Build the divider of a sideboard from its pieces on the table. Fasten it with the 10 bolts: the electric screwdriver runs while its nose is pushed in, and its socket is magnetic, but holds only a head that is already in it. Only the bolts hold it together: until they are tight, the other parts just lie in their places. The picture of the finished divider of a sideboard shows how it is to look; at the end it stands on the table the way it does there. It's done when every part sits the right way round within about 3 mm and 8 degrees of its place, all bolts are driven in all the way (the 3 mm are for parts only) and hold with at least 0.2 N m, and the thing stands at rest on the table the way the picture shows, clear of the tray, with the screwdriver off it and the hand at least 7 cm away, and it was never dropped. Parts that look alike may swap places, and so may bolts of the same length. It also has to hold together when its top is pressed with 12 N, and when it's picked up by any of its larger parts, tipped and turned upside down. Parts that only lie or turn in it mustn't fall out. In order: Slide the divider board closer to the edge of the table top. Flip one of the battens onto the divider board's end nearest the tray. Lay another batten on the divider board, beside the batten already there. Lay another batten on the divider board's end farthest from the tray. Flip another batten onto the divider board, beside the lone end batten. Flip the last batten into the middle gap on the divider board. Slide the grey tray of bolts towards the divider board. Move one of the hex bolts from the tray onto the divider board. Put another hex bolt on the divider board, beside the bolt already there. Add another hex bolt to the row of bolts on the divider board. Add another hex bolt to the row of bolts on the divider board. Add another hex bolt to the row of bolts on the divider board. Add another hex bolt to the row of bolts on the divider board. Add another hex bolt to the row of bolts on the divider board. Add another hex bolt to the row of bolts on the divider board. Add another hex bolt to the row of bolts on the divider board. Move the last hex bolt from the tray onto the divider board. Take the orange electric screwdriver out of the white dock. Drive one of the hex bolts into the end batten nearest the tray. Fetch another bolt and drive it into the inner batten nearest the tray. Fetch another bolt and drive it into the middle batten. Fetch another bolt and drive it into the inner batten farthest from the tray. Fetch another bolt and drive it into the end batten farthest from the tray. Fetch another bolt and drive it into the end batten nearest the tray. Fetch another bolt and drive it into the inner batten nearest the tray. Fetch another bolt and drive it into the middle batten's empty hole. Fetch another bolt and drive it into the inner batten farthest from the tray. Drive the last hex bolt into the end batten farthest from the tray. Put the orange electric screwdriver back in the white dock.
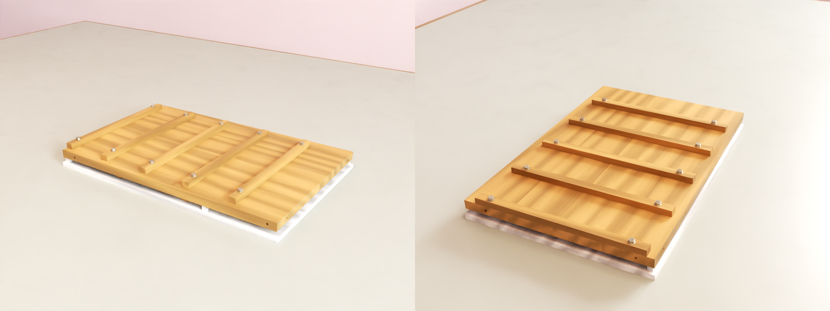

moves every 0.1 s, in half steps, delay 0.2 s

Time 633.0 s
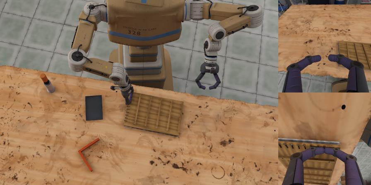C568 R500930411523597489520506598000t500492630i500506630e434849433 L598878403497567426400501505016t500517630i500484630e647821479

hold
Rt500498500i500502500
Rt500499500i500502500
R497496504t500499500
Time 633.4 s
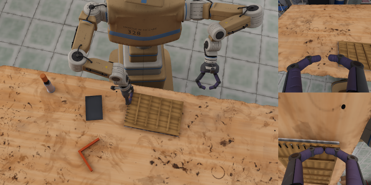C568 R500930411523597489520506598002t500489630i500508630e435850433 L598878403497567426400501505016t500517630i500484630e647821479

R497494504
R498490501i500502500
R497486499e503486501
R497480499t500499500i500502500 Le499504498
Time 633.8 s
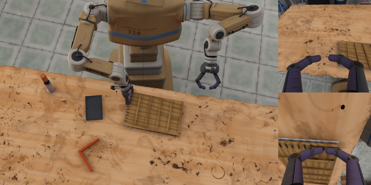C568 R500930411523597489520506598005t500488630i500510630e434849433 L598878403497567426400501505016t500517630i500484630e647821479

R498474501e503484501
R497472504 Le500508500
R498474501e503482501
Le499508498
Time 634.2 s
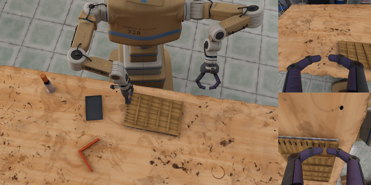C568 R500925411523597489520507598008t500488630i500512630e434847433 L598878403497567426400501505016t500517630i500484630e647820478

R500494500
hold
hold
hold
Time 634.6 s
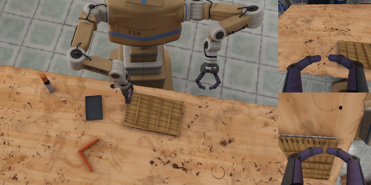C568 R500924411523597489520506598008t500487630i500512630e434846433 L598878403497567426400501505016t500517630i500484630e647821478

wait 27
R492496502501504502500
R481496503503510501500t500499500
R465498506503520501500e480486505
R448500508506534504500e471476510 Le499500498
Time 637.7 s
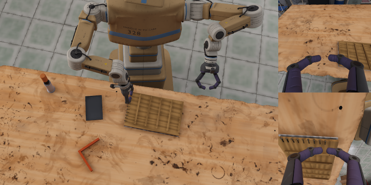C568 R500924411522597489521506598008t500487630i500512630e434845433 L598878403497567426400501505016t500517630i500484630e647821479

R430500508509544504500
R413500510510550506500i500501500e452482520
R407494507510554506500
R406496509510556506500e452478524
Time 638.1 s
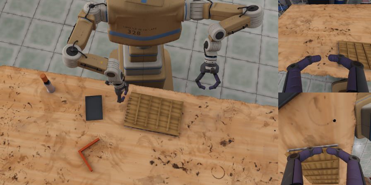C568 R489924412518598489543503590009t500487630i500512630e427842435 L598879403497567426400501505016t500517630i500484630e647821479

R408496504510556506500e456478524
R406500500512556505500
R407502498512556505500e465488524
R408502499511556508500
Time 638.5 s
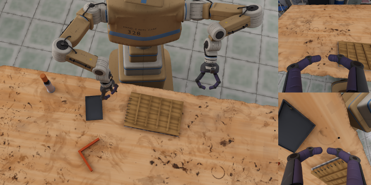C568 R469924414509599490576500565010t500486630i500513630e416837441 L598878403497567426400501505016t500517630i500484630e647821479

R412500504510552506500
R420500509510546506500e471498522
R439498508507536505500
R462498506504524504500e495488507
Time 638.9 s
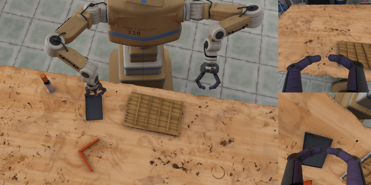C568 R448925414502600496596499528010t500486630i500513630e407836447 L598878403497567426400501505016t500517630i500484630e647821479

R484500504502512504500
R495498503
R499498503
hold
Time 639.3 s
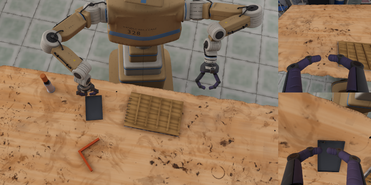C568 R439925415499600500600501509010t500486630i500513630e404834450 L598878403497567426400501505016t500517630i500484630e647821479

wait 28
R499502503
R499508503
R502518504500502500500
R502526504500504500500
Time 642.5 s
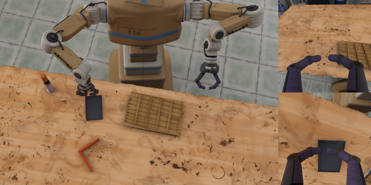C568 R439925415499600500600501509010t500486630i500513630e404835450 L598878403497567426400501505016t500517630i500484630e647821479

R500528504
R499522503
R499514503
R499508503
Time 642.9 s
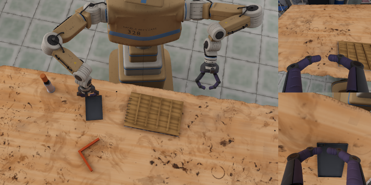C568 R439931415499600500600501507010t500486630i500513630e405838448 L598878403497567426400501505016t500517630i500484630e647821479

R499506503
hold
hold
hold
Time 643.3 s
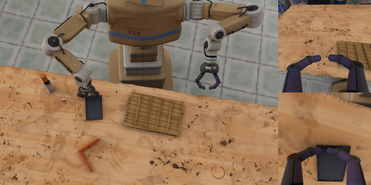C568 R439934415499600500600501507010t500486630i500513630e405839448 L598878403497567426400501505016t500517630i500484630e647821479

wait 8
R499500503
hold
hold
R501498502
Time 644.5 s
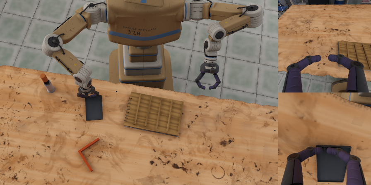C568 R439934415499600500600501507010t500486630i500513630e405840448 L598878403497567426400501505016t500517630i500484630e647821479

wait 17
R498500501
hold
hold
R501496502
hold
hold
hold
hold
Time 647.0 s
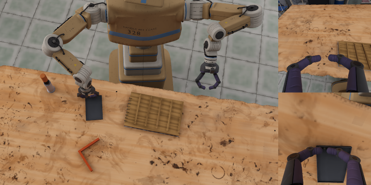C568 R439934415499600500600501507010t500486630i500513630e405840448 L598878403497567426400501505016t500517630i500484630e647821479

hold
R501500502
hold
hold
Ri500500501
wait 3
R499498503i500501500
hold
Rt500505500i500495500
Ri500495500
hold
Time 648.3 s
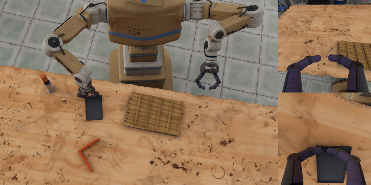C568 R439935415499600500600501507010t500487630i500513630e405840448 L598878403497567426400501505016t500517630i500484630e647821479

Rt500503500i500495500
Rt500503500i500495500
Rt500503501i500501500
R501500502t500499500i500499499
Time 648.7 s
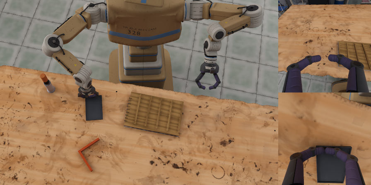C568 R439935415499600500600501507000t500492629i500508631e405840448 L598878403497567426400501505016t500517630i500484630e647821479

Rt500500499i500495497
Rt500500499i500493497
Ri500494497
Rt500502499
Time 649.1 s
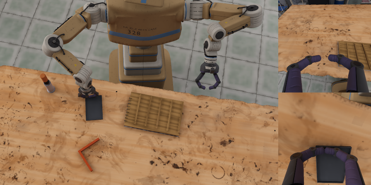C568 R439935415499600500600501507000t500492629i500507630e405840448 L598878403497567426400501505016t500517630i500484630e647821479

Ri500496498
R499498498
R499498494
R500498491
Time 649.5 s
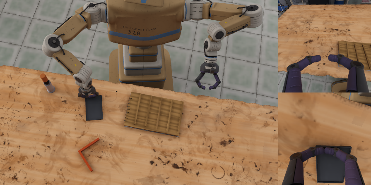C568 R439935415499600500600501507000t500492629i500507630e405840448 L598878403497567426400501505016t500517630i500484630e647821479

R501498488
R500498487
R502498486
R502498486
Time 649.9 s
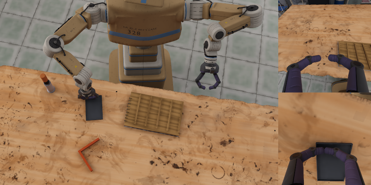C568 R439935412499600500600501507000t500492629i500507630e406840447 L598878403497567426400501505016t500517630i500484630e647821479

R501498488
R498498492t500501500i500498499
R498498496t500499500i500499500
R500496500t500498500i500502500
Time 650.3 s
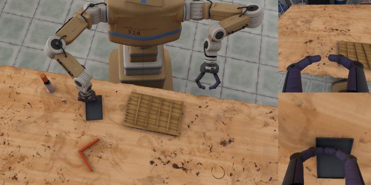C568 R439935409499600500600501507000t500492629i500507630e408840445 L598878403497567426400501505016t500517630i500484630e647821479

R503492501t500496500i500504500
R502488499t500497500i500506500
R500488500
R500490500
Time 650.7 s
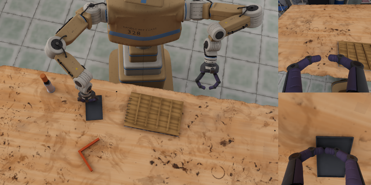C568 R440934409499600500600501507003t500489629i500509630e408840445 L598878403497567426400501505016t500517630i500484630e647821479

Rt500499501i500501500
R499496503
hold
hold
hold
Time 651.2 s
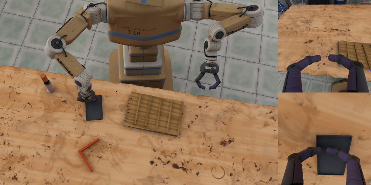C568 R440933408499600500600501507008t500487630i500512631e408839445 L598878403497567426400501505016t500517630i500484630e647821479

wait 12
R499498503499502498500
R499496503499510498500
R501496502500520500500e505496497
R501494502500536500500
R499490503500554500500
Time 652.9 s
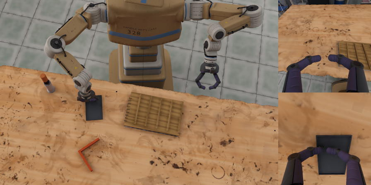C568 R439932408500600500600500502008t500487630i500512631e408839446 L598878403497567426400501505016t500517630i500484630e647821479

R497488504500570500500
R496488502500580500500
R496488502500584500500e502500499
R496488502500582500500e506488499
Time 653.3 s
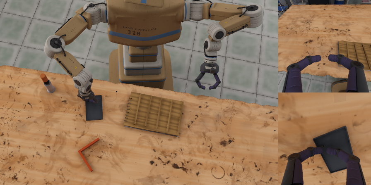C568 R439931409499600500591501459008t500487630i500512631e407840446 L598878403497567426400501505016t500517630i500484630e647821479

R496488502500580500500
R495488503500582500500
R493490504500574500500e500498500
R496490502500564500500e504486500
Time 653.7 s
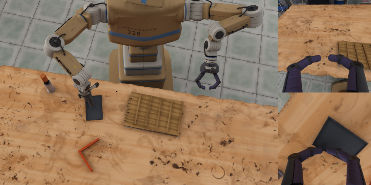C568 R439929409500600501550501413008t500487630i500512631e407839446 L598878403497567426400501505016t500517630i500484630e647821479

R498492501500546500500
R498494501500528500500
R498494501500512500500
hold
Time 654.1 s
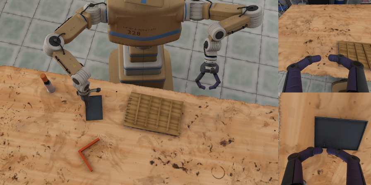C568 R438927409500600502510502401008t500487630i500512631e407837447 L598878403497567426400501505016t500517630i500484630e647821479

hold
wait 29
R499504503500502500500
R500512504
R500522504500502500500
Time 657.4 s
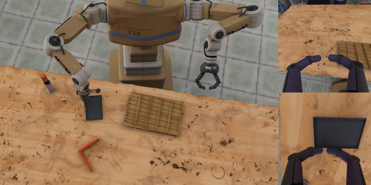C568 R438927409500600502507502400008t500487630i500512631e407837447 L598878403497567426400501505016t500517630i500484630e647821479

R500530504
R499528503500502500500
R499520503
R499514503
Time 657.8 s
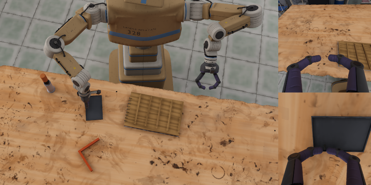C568 R438933409500600502506502400008t500487630i500512631e407840446 L598878403497567426400501505016t500517630i500484630e647821479

R500508500
R500504500
R499502503
Ri500501501
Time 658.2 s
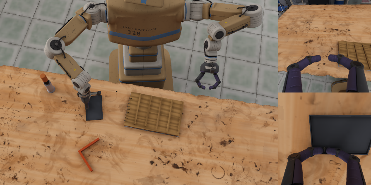C568 R438936409500600502505502400007t500488630i500511630e407843446 L598878403497567426400501505016t500517630i500484630e647821479

Rt500499501
Ri500501502
hold
Ri500502502
hold
Ri500502502
Rt500499502
hold
Ri500503503
hold
Rt500498502
Rt500502501i500498502
Rt500504501i500496501
R498502505t500504500i500495500
R498502505t500504500i500495500
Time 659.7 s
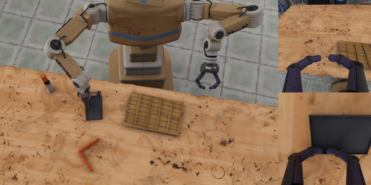C568 R438936409500600502505502400006t500488630i500511631e407843446 L598878403497567426400501505016t500517630i500484630e647821479

Rt500504500i500496500
Rt500499500i500499500
Rt500500499i500497498
hold
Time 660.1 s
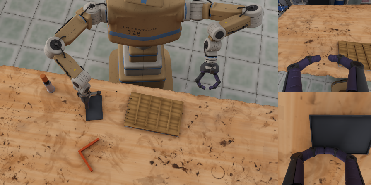C568 R438936409500600502505502400000t500493630i500507630e407843446 L598878403497567426400501505016t500517630i500484630e647821479

Rt500502499i500497499
hold
hold
Rt500501500
hold
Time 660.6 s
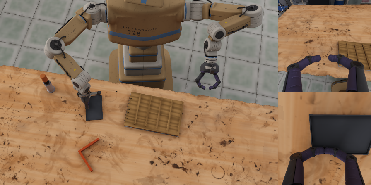C568 R438936409500600502505502400000t500492629i500506630e407843446 L598878403497567426400501505016t500517630i500484630e647821479

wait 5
R499498503
R497496504
R497486504e501488502
R499476503
R505466502497492499500t500502499
R515462504497480499500
